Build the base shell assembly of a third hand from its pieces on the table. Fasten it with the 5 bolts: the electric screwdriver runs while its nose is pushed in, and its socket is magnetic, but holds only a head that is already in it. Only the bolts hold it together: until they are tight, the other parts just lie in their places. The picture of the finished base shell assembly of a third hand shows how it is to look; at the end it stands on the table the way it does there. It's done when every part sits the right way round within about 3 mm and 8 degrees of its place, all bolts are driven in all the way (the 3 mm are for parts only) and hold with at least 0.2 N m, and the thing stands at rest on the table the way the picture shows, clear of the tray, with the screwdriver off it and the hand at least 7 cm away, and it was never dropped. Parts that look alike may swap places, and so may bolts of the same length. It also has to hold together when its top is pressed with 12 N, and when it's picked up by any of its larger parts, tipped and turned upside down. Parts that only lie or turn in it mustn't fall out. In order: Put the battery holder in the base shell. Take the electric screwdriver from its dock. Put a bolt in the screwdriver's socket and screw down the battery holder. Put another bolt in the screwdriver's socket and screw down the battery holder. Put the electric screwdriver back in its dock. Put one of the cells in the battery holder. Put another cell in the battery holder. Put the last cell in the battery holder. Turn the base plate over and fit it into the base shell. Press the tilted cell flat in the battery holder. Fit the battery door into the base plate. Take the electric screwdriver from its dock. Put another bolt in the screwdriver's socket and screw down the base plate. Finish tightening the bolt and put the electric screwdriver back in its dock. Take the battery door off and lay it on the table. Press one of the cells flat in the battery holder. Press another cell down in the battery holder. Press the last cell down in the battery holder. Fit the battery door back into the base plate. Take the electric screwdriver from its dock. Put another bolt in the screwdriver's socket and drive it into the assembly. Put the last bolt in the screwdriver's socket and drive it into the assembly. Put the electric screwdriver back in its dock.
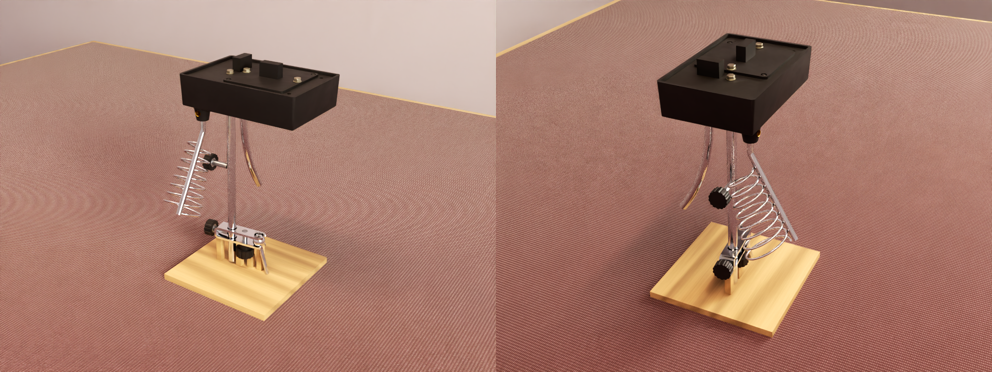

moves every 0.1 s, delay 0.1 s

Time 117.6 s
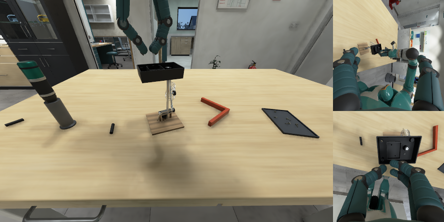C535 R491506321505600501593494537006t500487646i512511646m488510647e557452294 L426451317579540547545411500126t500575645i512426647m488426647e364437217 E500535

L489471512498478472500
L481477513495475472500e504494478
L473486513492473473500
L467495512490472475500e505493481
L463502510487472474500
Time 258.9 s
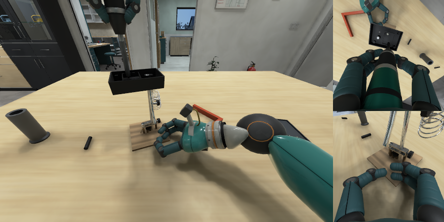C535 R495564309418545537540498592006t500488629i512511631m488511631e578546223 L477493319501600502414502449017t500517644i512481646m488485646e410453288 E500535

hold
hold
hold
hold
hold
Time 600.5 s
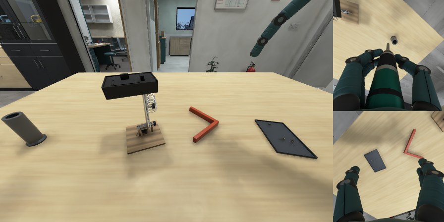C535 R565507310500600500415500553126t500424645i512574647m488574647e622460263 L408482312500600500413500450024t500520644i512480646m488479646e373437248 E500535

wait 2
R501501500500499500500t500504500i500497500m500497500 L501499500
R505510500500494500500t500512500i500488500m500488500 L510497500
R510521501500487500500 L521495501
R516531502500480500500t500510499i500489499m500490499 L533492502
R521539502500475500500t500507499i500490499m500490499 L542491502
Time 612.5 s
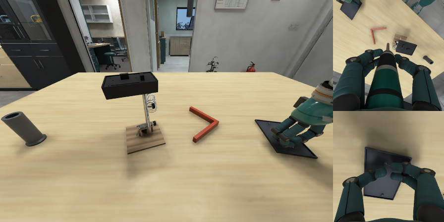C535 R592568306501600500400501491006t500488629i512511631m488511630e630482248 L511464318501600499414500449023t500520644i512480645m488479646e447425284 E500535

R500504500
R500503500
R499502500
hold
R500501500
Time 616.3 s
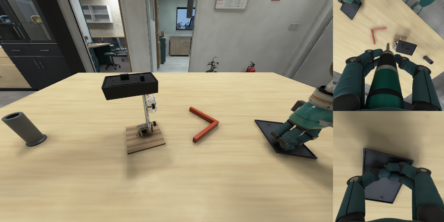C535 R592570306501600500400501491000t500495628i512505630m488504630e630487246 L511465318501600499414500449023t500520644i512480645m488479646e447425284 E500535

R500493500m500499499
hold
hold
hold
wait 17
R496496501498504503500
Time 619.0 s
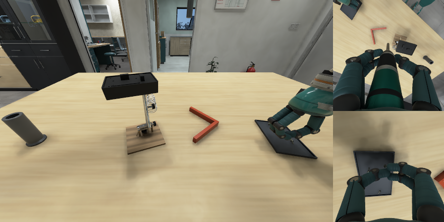C535 R586562307488599495401488511000t500495628i512505630m488504630e629486248 L511465318501600499414500449023t500520644i512480645m488479646e447425284 E500535

R472481504490527516500m500499500
R472480505489526516500
R472480505487525515500
R471480505485524515500
R472480505483523515500i500499500
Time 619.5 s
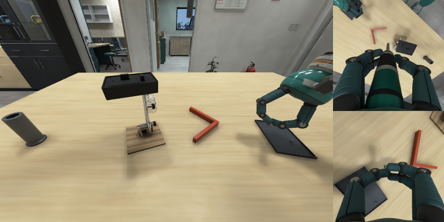C535 R570551310456589491427470561000t500495628i512505630m488504630e628489249 L511465318501600499414500449023t500520644i512480645m488479646e447425284 E500535

R473481504481522515500
R473481504480521515500e495506505
R471482504479520515500
R471482504478519514500
R471481504477518514500
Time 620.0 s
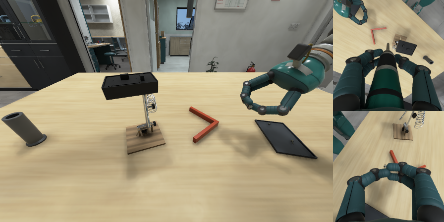C535 R552539312426567488472486595000t500495629i512505630m488504630e625492251 L511465318501600499414500449023t500520644i512480645m488479646e447425284 E500535

R471481504476516514500
R471482504474514514500
R471482505473512514500
R470481505473510514500e487511510
R471482505472509514500
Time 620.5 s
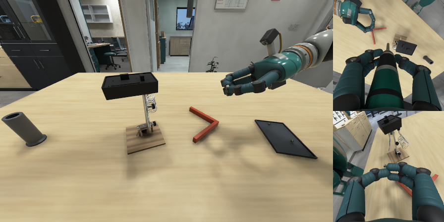C535 R535528315409539487499529596000t500495629i512505630m488504630e620499255 L511465318501600499414500449023t500520644i512480645m488479646e447425284 E500535

R471483504472508514500
R471483503474507514500e484523501 Lt500476489
R469482503477507512500e481528498
R470486501484505508500
R474490499493503504500
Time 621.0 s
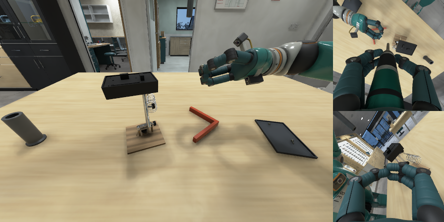C535 R518517317401508489498572570000t500495629i512504630m488504630e611509257 L511465318501600499414500449023t500520644i512480645m488479646e447425284 E500535

R483496498498501501500
hold
hold
hold
R500500500
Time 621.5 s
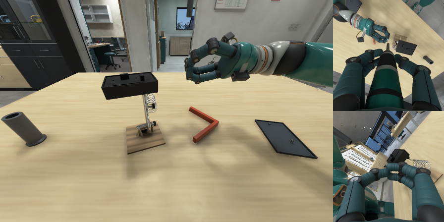C535 R511515317400504491497576565000t500495629i512504630m488504630e608511258 L511465318501600499414500449023t500520644i512480645m488479646e447425284 E500535

hold
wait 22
L500504500500497500500
L499512500500490500500e496501501
L499520501500482500500
L499525501500477500500
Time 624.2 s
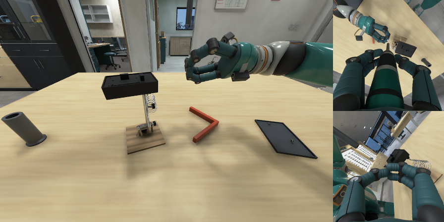C535 R511515317400504491497576565000t500495629i512504630m488504630e608511258 L510467318501600499417500444023t500520644i512480645m488479646e446426284 E500535

L499525501499477500500
L500520501500481500500
L500513501500487500500
L500505500
hold
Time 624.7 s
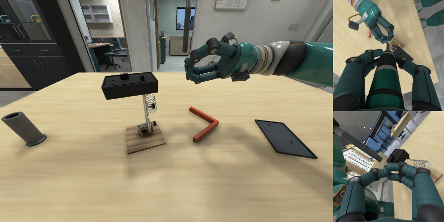C535 R511515317400504491497576565000t500495629i512504630m488504630e608511258 L510479319501600499444500417023t500520644i512480645m488479646e443430286 E500535

hold
hold
hold
hold
hold
hold
Li500518494
hold
hold
Li500518493
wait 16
L501500499500497500500
L503502498500493500500e501496498
L503503498
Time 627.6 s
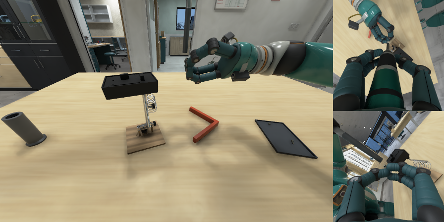C535 R511515317400504491497576565000t500495629i512504630m488504630e608511258 L510479319501600499445500416023t500520644i512480646m488479646e443430286 E500535

L502502499500498500500
L501502499
L501502499
hold
L501500500
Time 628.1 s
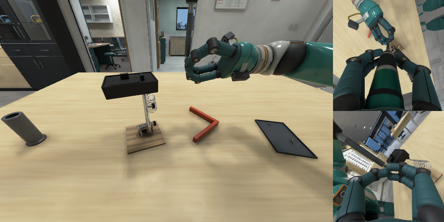C535 R511515317400504491497576565000t500495629i512504630m488504630e608511258 L511481318501600499449500414023t500520644i512480646m488479646e444429286 E500535

L500500501
L500500501
L500499500
L500499499
L500499498
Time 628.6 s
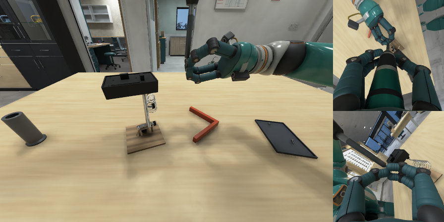C535 R511515317400504491497576565000t500495629i512504630m488504630e608511258 L512482318501600499449500414023t500520644i512480646m488479646e444429286 E500535

L501499499
Li500519493
L500500500
L499500500
L499500500
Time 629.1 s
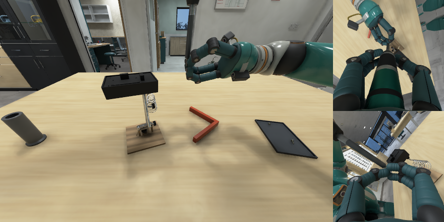C535 R511515317400504491497576565000t500495629i512504630m488504630e608511258 L512482318501600499449500414023t500520644i512480646m488479646e444429286 E500535

L500500500
hold
L500498500
L500496500
L500494499
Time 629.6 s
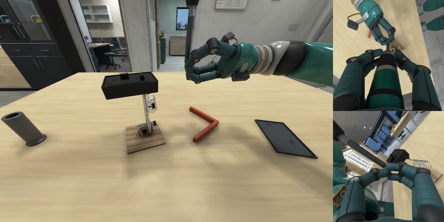C535 R511515317400504491497576565000t500495629i512504630m488504630e608511258 L512482318501600499449500414023t500520644i512480646m488479646e444430286 E500535

L500492499
L500491500
L500492500
L500495500
hold
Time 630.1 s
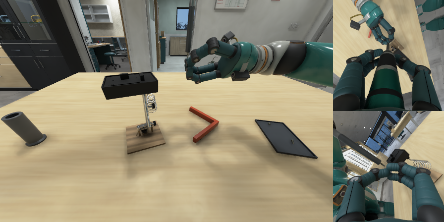C535 R511515317400504491497576565000t500495628i512504630m488504630e608511258 L512479318501600499449500414023t500520644i512480646m488479646e444428286 E500535

hold
hold
hold
hold
hold
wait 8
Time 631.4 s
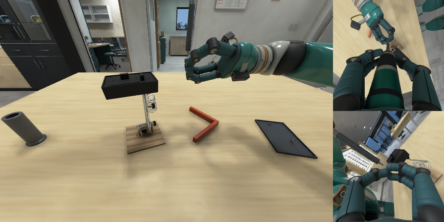C535 R511515317400504491497576565000t500495628i512504630m488504630e608511258 L512478318501600499449500414023t500520644i512480646m488479646e444428286 E500535

hold
hold
hold
hold
hold
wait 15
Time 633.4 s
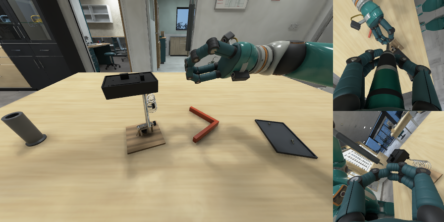C535 R511515317400504491497576565000t500495628i512504630m488504630e608511258 L512478318501600499449500414023t500520644i512480646m488479646e444428286 E500535

hold
hold
hold
Li500519492
hold
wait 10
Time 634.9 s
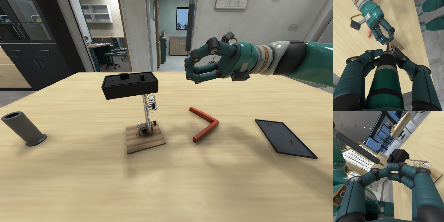C535 R511515317400504491497576565000t500495628i512504630m488504630e608511258 L512478318501600499449500414023t500520644i512481646m488479646e444428286 E500535

hold
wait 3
L499499500
R504508499502501499500 L493498500500503500500
R509519497504501497500 L484496500500508500500
R506530492511503492500t500500499m500500499 L472499500500515500500
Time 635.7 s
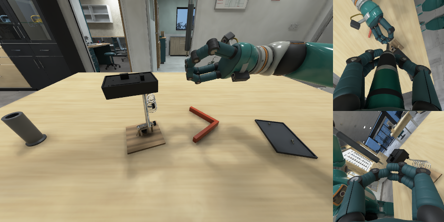C535 R512516317400505492498575566000t500495628i512504630m488504630e608512258 L510478318501600499448500415023t500520644i512481646m488479646e443428286 E500535

R497537486520506486500t500497500i500503500m500503500 L461504501500522500500e462504499
R491542482524508483500t500494501i500506501m500506501 L455508502500525500500
R490544481525509482500t500493501i500507501m500506501 L453509502500524500500
R490543482525508483500t500495501 L465511501500518500500
R491541483523507484500 L481515500500511500500
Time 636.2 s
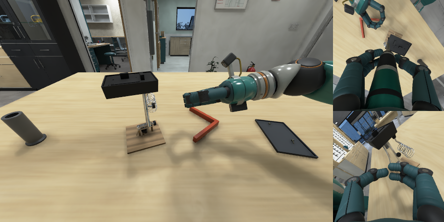C535 R510537310405530509522545586002t500490629i512509630m488509630e615513249 L490481319501600499419500441023t500520644i512481646m488479646e424431285 E500535

R491535486520507486500e508484505 L493514500500505500500e492505499
R490526491515505490500 L498507500
R487520495511503493500e489516495
R485521496509502493500e480538481
R480519503507502494500 L500499500
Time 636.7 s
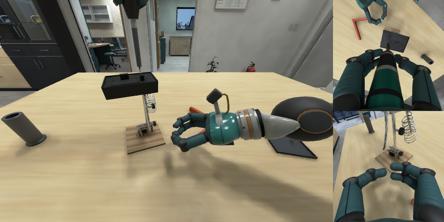C535 R504555304415543531538508592006t500488629i512511631m488511631e616513247 L484487319501600499414500449023t500520644i512481646m488479646e418434284 E500535

R473518510504502497500
R473516512
R480514510
R489509506
R496504501
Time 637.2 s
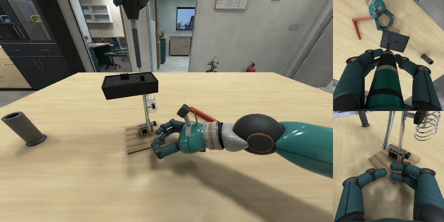C535 R492564308418545536540500592006t500488629i512511631m488511631e602527246 L484487319501600499414500449023t500520644i512481646m488479646e418434284 E500535

hold
hold
hold
hold
hold
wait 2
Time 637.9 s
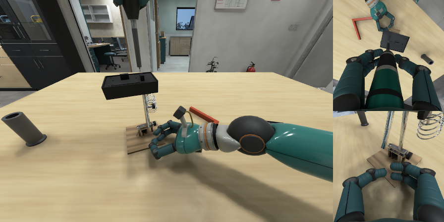C535 R491565308418545536540500592006t500488629i512511631m488511631e600527247 L484487319501600499414500449023t500520644i512481646m488479646e418434284 E500535

hold
hold
hold
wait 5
R500501500
R500503500
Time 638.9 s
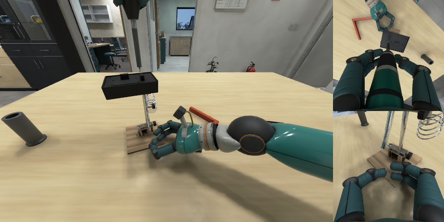C535 R491565308418545536540500592006t500488629i512511631m488511631e600527246 L484487319501600499414500449023t500520644i512481646m488479646e418434284 E500535

R500506500
R500507500
R501509499500500499500
R501511499
Rm500501502
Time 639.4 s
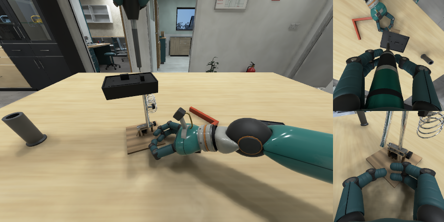C535 R491566309418545536540499592006t500488629i512511631m488510629e600527247 L484487319501600499414500449023t500520644i512481646m488479646e418434284 E500535

R501511498m500502503
Rm500503504
Rm500503505
Rm500504505
Rm500504506e497506494
R501512498
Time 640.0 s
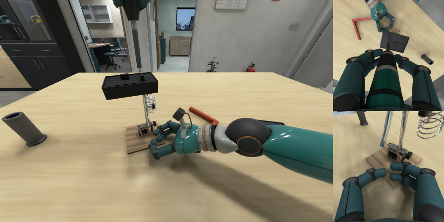C535 R491566309418545536540498592006t500488629i512511631m488509628e600528247 L484487319501600499414500449023t500520644i512481646m488479646e418435285 E500535

Rm500505506
Rm500506507
hold
Rm500507507
hold
Rm500508508
hold
Rm500509508
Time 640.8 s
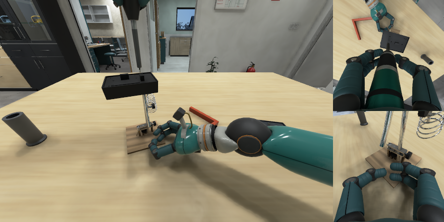C535 R491566309418545537540498592006t500488629i512511631m488509629e599529246 L484487319501600499414500449023t500520644i512481646m488479646e418434285 E500535

Rm500509508
Rm500510508
hold
Rm500511509
hold
hold
Rm500512509
hold
Rm500513509
hold
hold
Rm500514510
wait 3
Rm500514509
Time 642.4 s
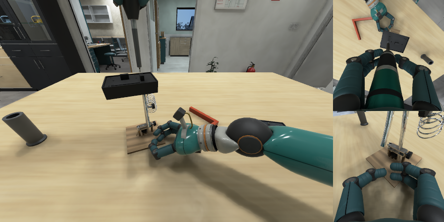C535 R491566309418545536540499592006t500488629i512511631m488510630e599529246 L484487319501600499414500449023t500520644i512481646m488479646e418434285 E500535

R500512499m500515510
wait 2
Rm500515509
L500501501t500477490
L501504500
Rm500514508 L502506499
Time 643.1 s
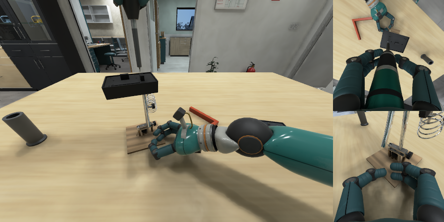C535 R491566309418545536540499592007t500488629i512511631m488511631e599529245 L484487319501600499414501449023t500520644i512481646m488479646e418434285 E500535

L502505500
L501503501
Rm500513508
hold
hold
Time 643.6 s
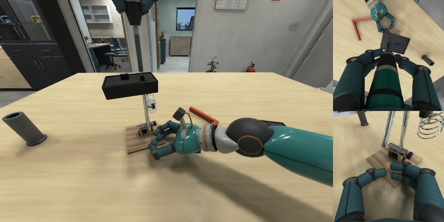C535 R491566309418545536540499592007t500488629i512511631m488512631e599529245 L485489318501600499414501449023t500520644i512481646m488479646e418435285 E500535

Rm500513507
Rm500512507
hold
hold
hold
hold
Rm500511507
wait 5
Rm500510506
hold
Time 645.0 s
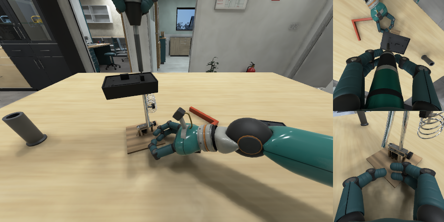C535 R491566309418545536540499592007t500488629i512511631m488512631e599529245 L485489318501600499414501449023t500520644i512481646m488479646e418435285 E500535

hold
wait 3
L499501501
hold
Rm500509507 L499501502
L500501502
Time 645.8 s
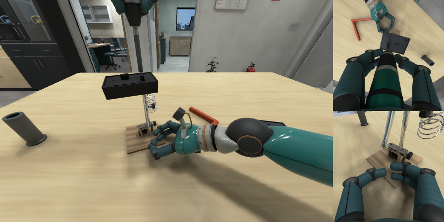C535 R491566309418545536540499592007t500488629i512511631m488512631e599529245 L485489318501600499414501449023t500520644i512481646m488479646e418436285 E500535

L500501502
hold
L499501501
hold
Rm500509506
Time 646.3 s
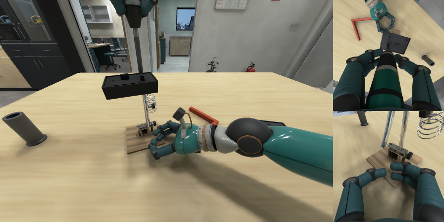C535 R491566309418545536540499592007t500488629i512511631m488511631e599529245 L485490319501600499414501449023t500520644i512481646m488479646e418436285 E500535

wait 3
Le499522507
hold
hold
Li500519492
hold
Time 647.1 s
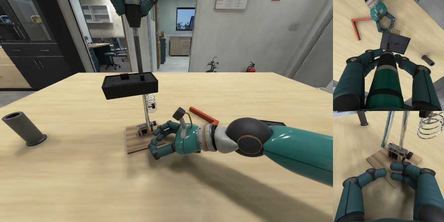C535 R491566309418545536540499592007t500488629i512511631m488511630e599529245 L485490319501600499414501449023t500520645i512481646m488479646e418441287 E500535

Rm500508507
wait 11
Rm500508506
hold
hold
hold
L500501501
hold
L500501502
hold
L500500501
